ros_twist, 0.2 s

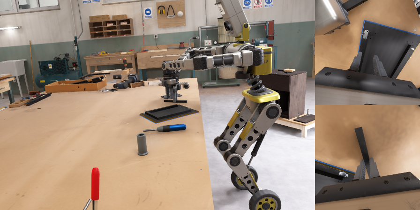R 460 -190 25, 0 0 -100, -49 -87 0, 14. L 512 -56 88, 0 0 -100, -42 91 0, 34. Base. Camera 696 1739 521, -5 -96 -26, -99 8 -8

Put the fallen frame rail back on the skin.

right_twist: {linear: {x: 0.005, y: 0.008, z: 0.133}, angular: {x: -0.03, y: 0.03, z: -0.09}}
right_gripper: {position: 0.000}
left_twist: {linear: {x: -0.003, y: 0.003, z: 0.006}, angular: {x: -0.01, y: -0.02, z: -0.02}}
left_gripper: {position: 0.034}
cmd_vel: {linear: {x: 0.000, y: 0.000}, angular: {z: 0.00}}
